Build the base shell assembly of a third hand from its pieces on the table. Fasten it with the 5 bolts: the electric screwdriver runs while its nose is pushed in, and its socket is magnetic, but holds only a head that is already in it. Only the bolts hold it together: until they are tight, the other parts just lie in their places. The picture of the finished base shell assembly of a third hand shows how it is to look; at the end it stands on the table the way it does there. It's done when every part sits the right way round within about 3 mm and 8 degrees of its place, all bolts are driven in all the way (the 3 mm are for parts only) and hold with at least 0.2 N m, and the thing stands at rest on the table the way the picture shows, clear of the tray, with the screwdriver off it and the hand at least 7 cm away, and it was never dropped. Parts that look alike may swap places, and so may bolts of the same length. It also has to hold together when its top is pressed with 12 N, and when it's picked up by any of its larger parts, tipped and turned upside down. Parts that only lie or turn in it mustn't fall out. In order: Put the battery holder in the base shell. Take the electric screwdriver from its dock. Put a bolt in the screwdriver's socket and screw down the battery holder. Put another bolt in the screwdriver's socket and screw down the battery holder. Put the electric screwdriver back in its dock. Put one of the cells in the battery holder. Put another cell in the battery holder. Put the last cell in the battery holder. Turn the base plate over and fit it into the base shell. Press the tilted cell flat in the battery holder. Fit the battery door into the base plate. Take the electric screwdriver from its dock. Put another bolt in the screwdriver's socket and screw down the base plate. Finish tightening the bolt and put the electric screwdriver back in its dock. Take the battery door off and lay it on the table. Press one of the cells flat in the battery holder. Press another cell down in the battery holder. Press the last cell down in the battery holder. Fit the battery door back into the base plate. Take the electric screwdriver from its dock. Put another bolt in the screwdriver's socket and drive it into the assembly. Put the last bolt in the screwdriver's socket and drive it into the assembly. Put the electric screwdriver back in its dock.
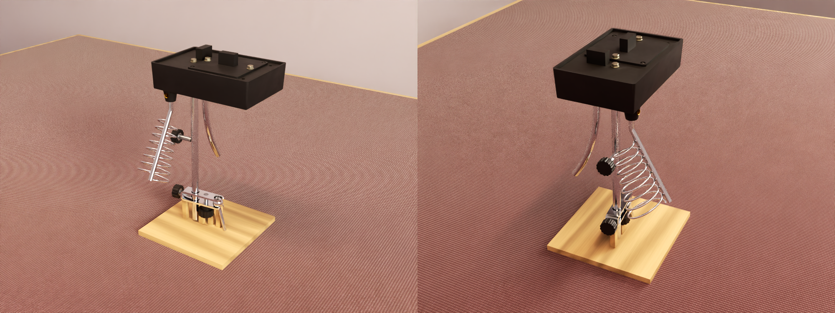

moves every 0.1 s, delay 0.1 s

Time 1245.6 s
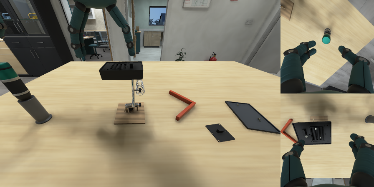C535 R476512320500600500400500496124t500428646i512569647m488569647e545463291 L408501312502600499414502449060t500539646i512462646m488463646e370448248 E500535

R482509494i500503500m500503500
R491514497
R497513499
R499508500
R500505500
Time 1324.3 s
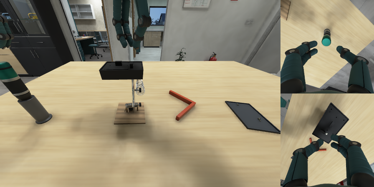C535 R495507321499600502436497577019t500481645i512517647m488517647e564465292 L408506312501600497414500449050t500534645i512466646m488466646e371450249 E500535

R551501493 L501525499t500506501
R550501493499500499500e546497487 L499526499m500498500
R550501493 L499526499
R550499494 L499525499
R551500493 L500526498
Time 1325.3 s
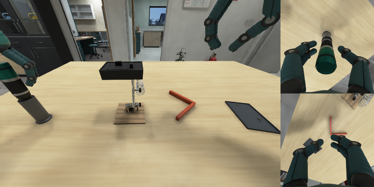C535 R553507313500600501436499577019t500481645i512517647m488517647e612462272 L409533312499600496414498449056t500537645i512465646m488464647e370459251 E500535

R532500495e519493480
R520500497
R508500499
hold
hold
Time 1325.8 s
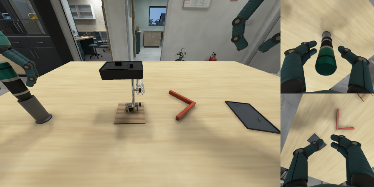C535 R565507311500600500436500577019t500481645i512517647m488517647e621459263 L409533312499600497414498449056t500537645i512465646m488464647e370460251 E500535

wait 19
L500501500
L499504499
L499506499
L499504500499500499500
hold
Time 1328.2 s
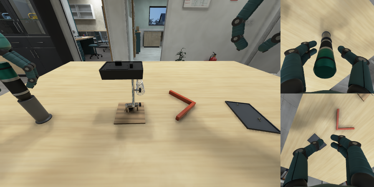C535 R565507311501600500436500577019t500481645i512517647m488517647e621459263 L408534311499600496414498449056t500537645i512465646m488464647e370460251 E500535

L500500500500500500500
hold
hold
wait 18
L501500500
hold
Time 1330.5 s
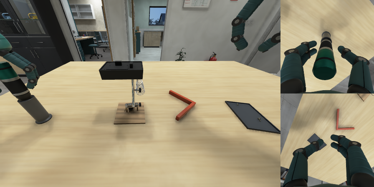C535 R565507311501600500436500577019t500481645i512517647m488517647e621459263 L408534311500600496414498449056t500537645i512465646m488464647e370460251 E500535

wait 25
Lt500495500i500505500m500505500
hold
Lt500495500m500505500
Lt500499500i500501500m500501500
Lt500493499i500505499m500505499
Lt500487497i500510498m500510498
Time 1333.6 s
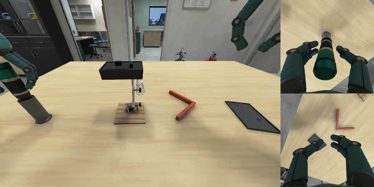C535 R565507311501600500436500577019t500481645i512517647m488517647e621459263 L408534311500600496414498449047t500533645i512469646m488469647e370460251 E500535

Lt500482495i500513497m500514497
Lt500503501i500498501m500499501
Lt500503502i500497502m500498501
Lt500499501i500500501m500501500
Lt500491498i500506499m500506499
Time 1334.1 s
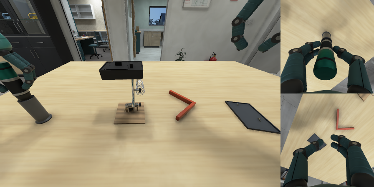C535 R565507311501600500436500577019t500481645i512517647m488517647e621459263 L408534311500600496414498449032t500524644i512475645m488475646e370460251 E500535

Lt500491498i500507499m500507499
Lt500487496i500510498m500511498
Lt500485495i500512497m500513497
Lt500478491i500517494m500519494
Lt500477489i500518493m500520493
Lt500474488i500521492m500522492
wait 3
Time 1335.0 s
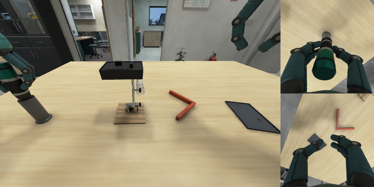C535 R565507311501600500436500577019t500481645i512517647m488517647e621459263 L408534311500600496414498449025t500520644i512478646m488477646e370460251 E500535

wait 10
Lt500475489
hold
hold
L501492500
L501482501
L500472502i500520493
L500469502
L500469502t500476489
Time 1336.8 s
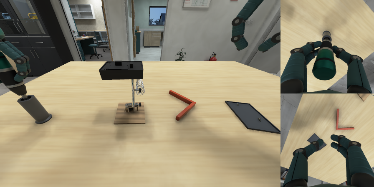C535 R565507311501600500436500577019t500481645i512517647m488517647e621459263 L409526312500600496414498449025t500520644i512478646m488477646e370458251 E500535

L500470502e501487499
L500469501
L500466500
L501461500501500500500
L501458500
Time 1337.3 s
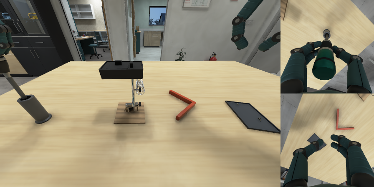C535 R565507311501600500436500577019t500481645i512517647m488517647e621459263 L409508312500600496414498449025t500520644i512478646m488477646e371451250 E500535

L501456501501500500500
L501454500502500500500
L500455500
L499457500501500500500e505486502
L499465500501500501500
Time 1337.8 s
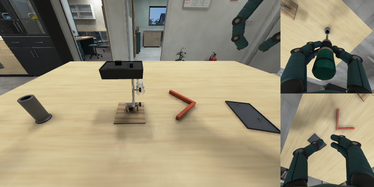C535 R565507311501600500436500577019t500481645i512517647m488517647e621459263 L409484312500600499414500449025t500520644i512478646m488478646e372445250 E500535

L500474500
L500485500501500500500
L500494500
hold
hold
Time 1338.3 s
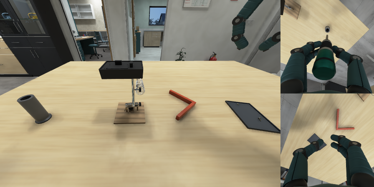C535 R565506311501600500436500577019t500481645i512517647m488517647e621459263 L409474313500600501414500449025t500520644i512478646m488478646e374441251 E500535

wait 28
Lm500522491
hold
hold
hold
hold
hold
hold
hold
hold
hold
hold
hold
hold
hold
hold
hold
hold
hold
hold
hold
hold
hold
hold
hold
hold
Lm500523491
hold
hold
hold
hold
Lt500477490
hold
hold
Li500519493m500522491
hold
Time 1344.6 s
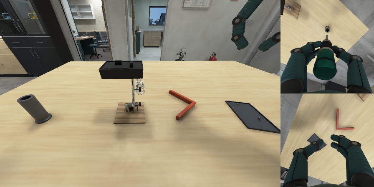C535 R565506311501600500436500577019t500481645i512517647m488517647e621459263 L409475313500600501414500449025t500520645i512479646m488478646e374441251 E500535

Li500518494
hold
Lm500521492
Lt500477490
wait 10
Lt500478490
hold
hold
hold
Lt500477490
hold
hold
hold
hold
hold
hold
hold
hold
Ri500501500m500501500
Rt500489504i500511503m500511503 Lt500478490
Rt500471506i500531505m500531505
Rt500454502i500543502m500543502
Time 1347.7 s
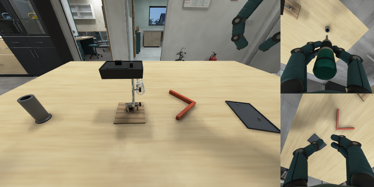C535 R565506311501600500436500577019t500481645i512517647m488517647e621459263 L409475313500600501414500449025t500520645i512479646m488478646e374441251 E500535

Rt500455497i500542498m500542498
Rt500471495i500531495m500531495
Rt500484495i500518496m500518496
hold
Rt500496499
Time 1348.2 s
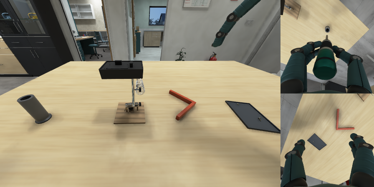C535 R565506311501600500436500577126t500428647i512571648m488571648e621459263 L409475313500600501414500449025t500520645i512479646m488478646e374441251 E500535

Rt500499500
hold
hold
Lt500477490
hold
hold
hold
hold
hold
Lt500478490
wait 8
R502502500500498500500t500506500i500495500m500495500 L504498500
R506507499500490500500t500512500i500489500m500489500 L515496501
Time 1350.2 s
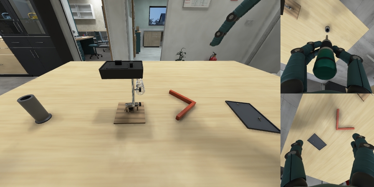C535 R565507311501600500435500576126t500425646i512573647m488573647e621459263 L409474313500600501414500449025t500520645i512479646m488478646e374441251 E500535

R510513499500482500500t500511500i500489500m500489500 L528494502
R515518500500474500500t500510499i500490499m500490499 L540493504
R518521499500469500500t500507499i500490499m500490499 L546492505e520489522
R519522498500467500500t500506500i500489500m500489500 L549492504e523485521
R519522497500466500500t500505500i500488500m500488500 L551491502500500499500
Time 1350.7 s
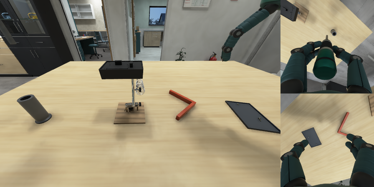C535 R571514311500600500412500547101t500440645i512558647m488558647e625462259 L425472314499600501414500449025t500520645i512479646m488478646e380439260 E500535

R520523497500466500500t500506500i500488498m500488498 L551493502e528487522
R520522498500466500500t500507500i500488494m500488494 L551493504e531484521
R519521499500466500500t500508500i500487488m500487488 L551491505
R519523498500466500500t500509499i500487486m500487486 L550493506
R518521499500466500500t500509496i500489490m500489490 L549492506500500499500
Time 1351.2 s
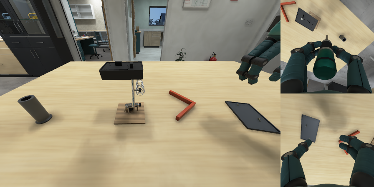C535 R581527309500600500401500485073t500449646i512539641m488539641e629465252 L453469316500600500414500449025t500520645i512479646m488478646e397432272 E500535

R519522498500466500500t500509492i500490495m500490495 L549492506e539491517
R520523498501466500500t500510488i500491498m500491498 L549492505
R520522499501466500500t500512487i500487499m500487499 L549491504
R520522499500466500500t500510491i500487499m500487499 L549491503
R519522499500466500500t500508496i500488500m500488500e503501494 L549491503
